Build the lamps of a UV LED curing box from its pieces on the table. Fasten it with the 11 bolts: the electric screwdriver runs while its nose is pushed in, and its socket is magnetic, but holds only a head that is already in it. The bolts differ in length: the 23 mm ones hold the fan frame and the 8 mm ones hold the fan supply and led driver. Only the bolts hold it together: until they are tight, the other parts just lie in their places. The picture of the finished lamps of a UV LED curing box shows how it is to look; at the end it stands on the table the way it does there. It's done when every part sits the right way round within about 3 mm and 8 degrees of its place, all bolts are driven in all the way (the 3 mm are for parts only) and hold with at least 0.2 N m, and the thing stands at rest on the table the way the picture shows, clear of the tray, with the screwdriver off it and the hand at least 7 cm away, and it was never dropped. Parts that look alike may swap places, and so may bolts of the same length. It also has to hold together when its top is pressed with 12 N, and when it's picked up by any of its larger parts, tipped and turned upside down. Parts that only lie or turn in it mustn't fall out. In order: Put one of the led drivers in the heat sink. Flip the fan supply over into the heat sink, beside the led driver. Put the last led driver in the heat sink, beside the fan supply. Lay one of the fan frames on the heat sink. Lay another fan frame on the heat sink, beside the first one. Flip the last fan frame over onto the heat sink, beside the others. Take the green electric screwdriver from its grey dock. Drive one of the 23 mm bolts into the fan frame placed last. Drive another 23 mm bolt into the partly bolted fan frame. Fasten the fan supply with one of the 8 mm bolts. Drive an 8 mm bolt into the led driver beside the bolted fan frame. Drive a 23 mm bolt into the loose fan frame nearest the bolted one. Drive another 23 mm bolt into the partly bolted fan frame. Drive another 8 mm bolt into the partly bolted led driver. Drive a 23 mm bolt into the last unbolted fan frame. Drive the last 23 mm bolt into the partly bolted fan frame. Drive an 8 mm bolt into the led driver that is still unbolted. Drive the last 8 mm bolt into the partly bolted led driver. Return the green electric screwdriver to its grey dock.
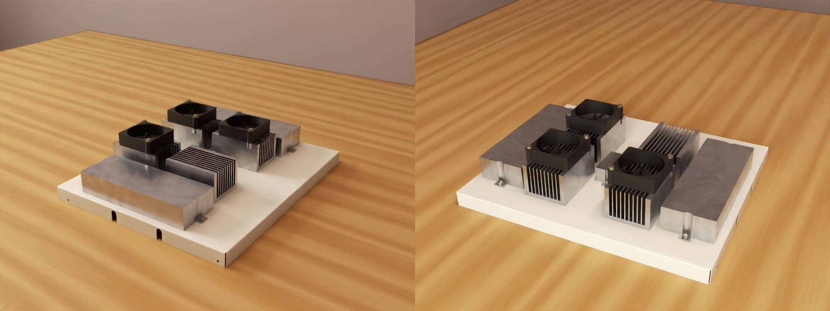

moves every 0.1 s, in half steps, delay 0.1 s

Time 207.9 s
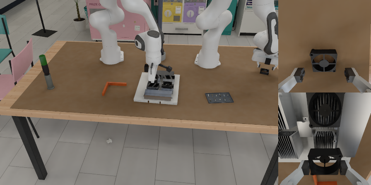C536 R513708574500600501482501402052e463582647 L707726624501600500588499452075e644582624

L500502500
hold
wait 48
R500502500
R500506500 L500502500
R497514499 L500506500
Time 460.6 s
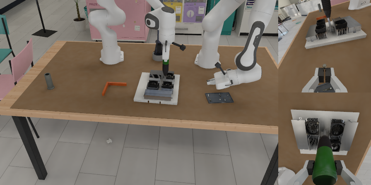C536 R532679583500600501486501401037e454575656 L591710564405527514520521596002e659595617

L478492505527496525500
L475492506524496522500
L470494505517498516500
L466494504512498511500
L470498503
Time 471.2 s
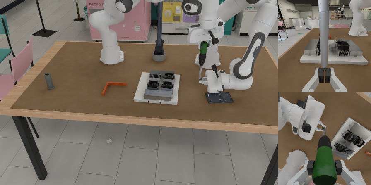C536 R581654565500600501405500469037e482603634 L580708566401501514514500599002e665605611

hold
L500498500501500502507
hold
hold
hold
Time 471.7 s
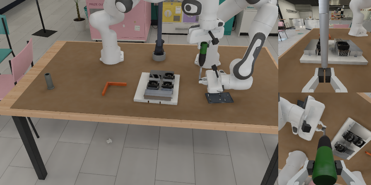C536 R581654565500600501405500469037e482603634 L580708566401500514514500599002e665605611

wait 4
Re502496508
hold
R501500502
hold
R500502500
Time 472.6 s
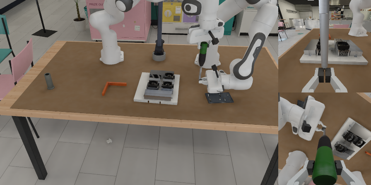C536 R581654565500600501405500469037e483602635 L580708566401500514514500599002e665605611

R500504500
R500506500500498500500
R500506500500492500500
R500506500500482500500
R500508500500474500500
R500506500500468500500
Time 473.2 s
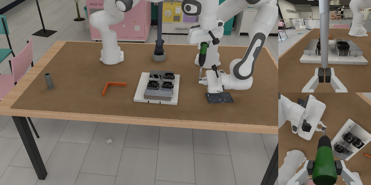C536 R581655565500600500407500463037e483602635 L580708566401500514514500599002e665605611

R500506500502464499500
R500504500500460500500
R500504500500460500500
R500504500500462500500
R500504500502462499500
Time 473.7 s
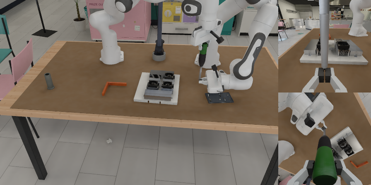C536 R581655565500600500424500434037e482603634 L580708566401500514514500599002e665605611

R500504500500460500500
R503502501500460500500
R502502499500462500500
R500502500499462498500
R500502500499462498500
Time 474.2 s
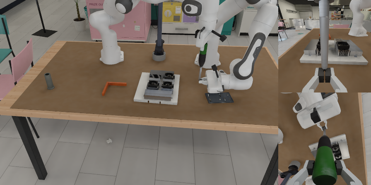C536 R581655565499600501452500412037e482604633 L580708566401500514514500599002e665605611

R502502499502462499500
R502502499500466500500
R500502500499474498500
R500500500499482498500
R502502499502490499500
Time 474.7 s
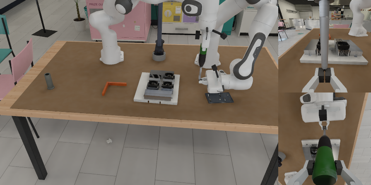C536 R581655566500600501482500402037e481604633 L580708566401500514514500599002e665605611

hold
hold
R501502502499500498500
hold
hold
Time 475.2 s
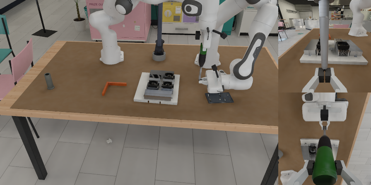C536 R581655566500600501486501401037e481604632 L580708566401500514514500599002e665605611

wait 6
L498498501500500500514
L498498501500500500512
hold
hold
hold
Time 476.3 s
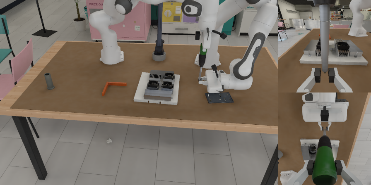C536 R581656566500600501486501401037e481604632 L580708566401500514514500599014e665605611

hold
hold
hold
R500494500 L502500499
R500492500 L508500500
R497490503 L516500497
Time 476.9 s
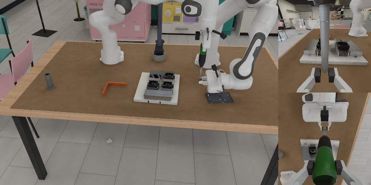C536 R581656566500600501486501401037e481604632 L580708566401500514514500599014e665605611

R490488514 L525500494497500497500
R482488529 L534500494494502495500
R471492547 L537502491489502491500
R459500563 L533506492483502484497
R448504577 L527506492475504480507
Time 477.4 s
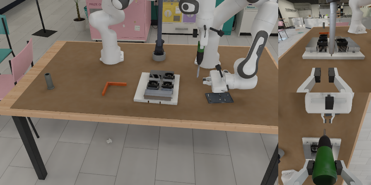C536 R578654571500600501486501401037e475596636 L587708565401505515515504599014e665603613

R443506585 L520508492472504477500e480468517
R441506587 L518508490471506475500
R441506587 L518506490471506473500
R443506587 L518506490471508473500
R446510582 L518508490471510473500
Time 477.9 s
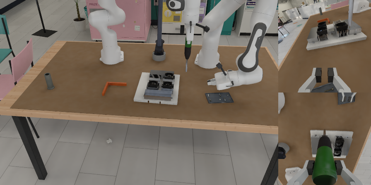C536 R563657593501600500486501401037e462578653 L593710562405528515522525594011e659595617

R454522569 L516508491471510473500
R465536551 L518508490473510475500
R480550529 L518508490473512475500
R492554515 L518508490473514473500
R499550504 L518506490475516472500
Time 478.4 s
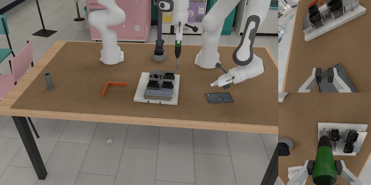C536 R553665609500600500486501401037e457572668 L598712559416552513538541583011e651587620

R503540503 L520506490477516474500
R502524499 L520506490477518474500
R502510499 L518506490477518474500
L518506490477518474500
R500498500 L520506492479520473500
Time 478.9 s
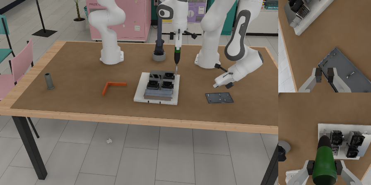C536 R553674609500600501486501401037e458574664 L603714557433573511560546565011e642582622

L520506490481522472500
L522508489481522472500
L520508490482522474500
L520508490483522474500
L520508490485524471500
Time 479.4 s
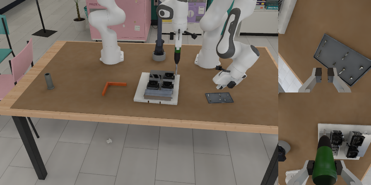C536 R553674609500600501486501401037e458574663 L608715554454588507581539543011e636580623

L520506490487524471500
L520506490487524473500
L520506490489526472500
L520506492491526471500
L520506490492524473500
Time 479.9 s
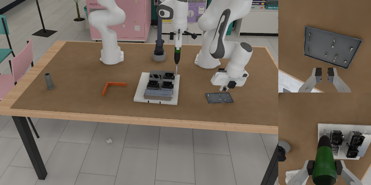C536 R553674609500600501486501401037e458574664 L613717551478598504596521518011e630579622

L518512490492522475500
L515518493493520479500
L509526495496514487500
L505530496498506492500
L502524499499502496500
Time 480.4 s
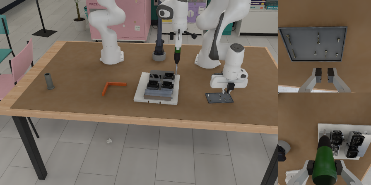C536 R553674609500600501486501401037e458574664 L617721549499600500600501499011e627580618

L502514499
L502506499
R500498500
hold
hold
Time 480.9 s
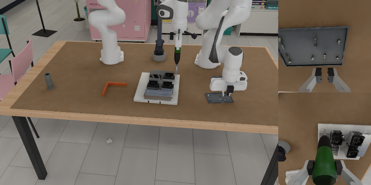C536 R553674609500600501486501401037e458574664 L618724549500600500600500498011e627582615

L500500500
hold
hold
hold
hold
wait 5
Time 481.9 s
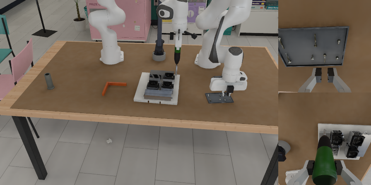C536 R553674609500600501486501401037e458574663 L618724549500600500600500498011e627582615

hold
hold
hold
hold
hold
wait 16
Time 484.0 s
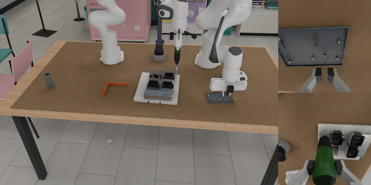C536 R553674609500600501486501401037e458574663 L618724549500600500600500498011e627582615

hold
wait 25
R498498501 L500504500
R494498500 L500512500
R490500501 L500520500500502500500
R490502501 L500526500
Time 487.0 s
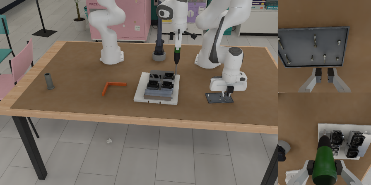C536 R552674609500600501486501401037e458574664 L618725549500600500600500498011e627583614

R492502500 L501528502
R494502500 L501524502
L499516498
L499510498
L500506500
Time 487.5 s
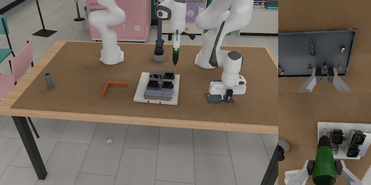C536 R550675609500600501486501401037e457573665 L618731549500600500600500497011e627587609

hold
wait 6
R499498498
R499500498
hold
hold
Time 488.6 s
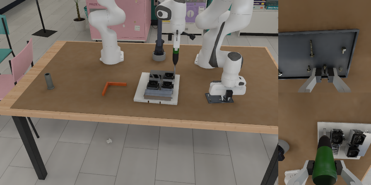C536 R550675609500600501486501401037e458573665 L618732549500600500600500497011e627587608

R500498500
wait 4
R500500500
R500502500
R500504500
R500504500
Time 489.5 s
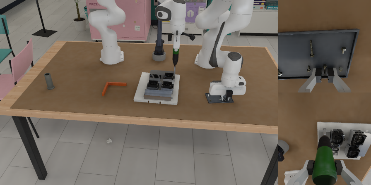C536 R550676609500600501486501401037e458573664 L618732549500600500600500497011e627587608

R500504500
R500504500
R500502500
R500504500
hold
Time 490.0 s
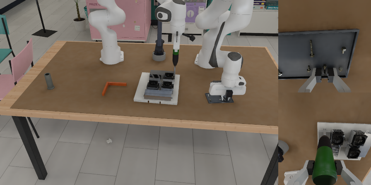C536 R550677609500600501486501401037e458574664 L618732549500600500600500497011e627587608

R500502500498500501500
hold
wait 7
L500500500500502500497
hold
L500500500500500500507
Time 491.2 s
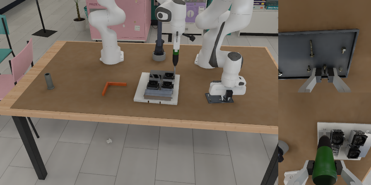C536 R550678609500600501486501401037e458574663 L618732549500600500600500497011e627587608

L500500500500500500497
hold
L500500500500500500497
hold
hold
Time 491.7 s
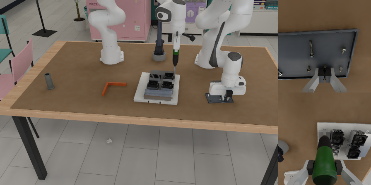C536 R550678609500600501486501401037e458574663 L618732549500600500600500496002e627587608

hold
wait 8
L500498500
R500504500 L500492500
L500480500
R499506498 L498466501501498502500
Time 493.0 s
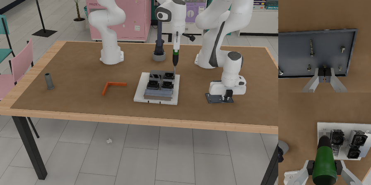C536 R550678609500600501486501401037e458574663 L618731549500600500600500497002e627587609

L497458503501496504500
L495454504503492510500
R500504500 L490462507505486515500
L486474509507480521500
L480486510508476525500e530496516
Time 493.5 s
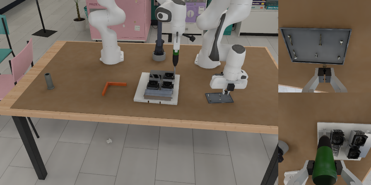C536 R550678609500600501486501401037e458574663 L616721550492600501600508504002e629581618

L480492510508474527500
R498506501 L480494510510474526500
L480492508511476528500
L479490507513476527500
L480492508515476527500
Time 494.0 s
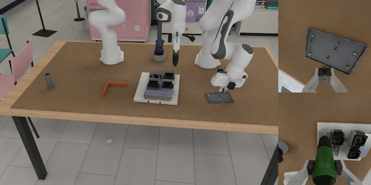C536 R550678609500600501486501401037e458574663 L611718552468595505591530528002e636580621

L480494510517478526500
R500506500 L480494508517478526500
L478492509517478526500
L480492508517478526500
L480492508518480526500
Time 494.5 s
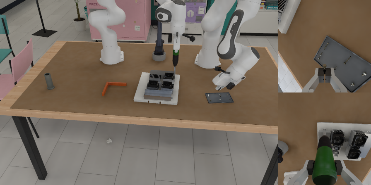C536 R550678609500600501486501401037e458574663 L606716555446583508574543551002e643582622

L482492510520482525500
L480490510522482525500
R500506500 L482492510522482525500
L480492510523482526500
R500506500 L480492510523482526500
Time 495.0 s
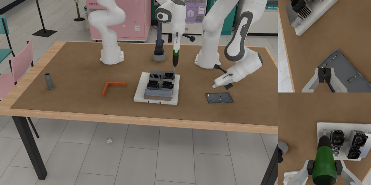C536 R551679609500600501486501401037e458574663 L600714557427567511553546571002e650585622

L480490510524486524500
L482490510524488524500
R499506498 L484492509527488525500
L481492508527488525500e537532493
R498506501 L480492508527490525500
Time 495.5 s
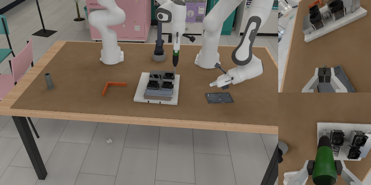C536 R551679609500600501486501401037e458574662 L595712560412546514533537587002e657591620

L480492510527490525500
L480492510529492525500
L480490510529492525500
L480490510529494525500
L482492510529496525500
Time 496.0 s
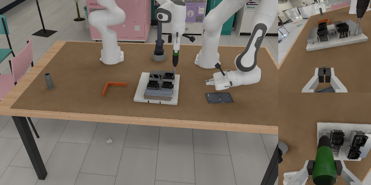C536 R550679609500600500487500401037e458574663 L590710563404522515519519596002e665599618

L480492510526498523500
L476492512523498520500
L471494509517498514500
L467496508511498509500
L471498507
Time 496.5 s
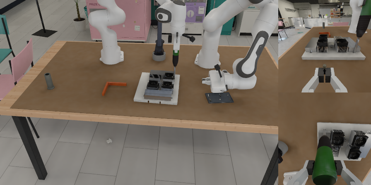C536 R550679609500600500486500401037e458574663 L584708565401503515515502599002e670607615

L480500504
L490500501
L496500501
hold
hold
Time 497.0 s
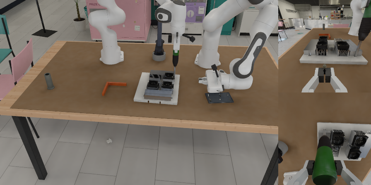C536 R550679609500600500486500401037e458574663 L580708566401501514514501599002e669608613

hold
hold
L500500500501500502500
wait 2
R499502498
R497498499
R497494499
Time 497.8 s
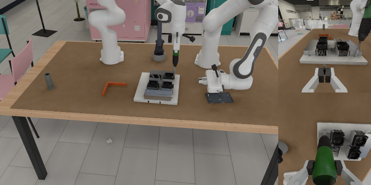C536 R550679609500600501486501401037e458574663 L580708566401500514514501599002e669608613

R498490501
R500482500
R502470499
R506462500500504500500
R506454500500510500500
